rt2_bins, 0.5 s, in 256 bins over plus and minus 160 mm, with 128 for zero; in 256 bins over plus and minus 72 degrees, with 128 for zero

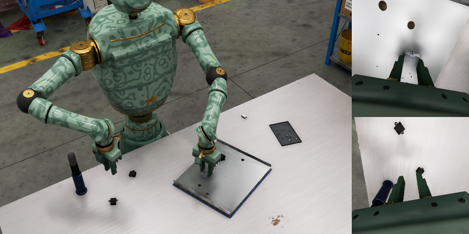R 428 -329 140, 0 1 -100, 93 36 0, 27. L 558 33 31, 1 -2 -100, -94 -35 0, 29. Base. Camera 1607 -652 1380, -68 36 -64, 51 86 -5

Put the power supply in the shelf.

0 127 131 126 128 128 130 167 128 128 132 128 128 128 154 128 128 128
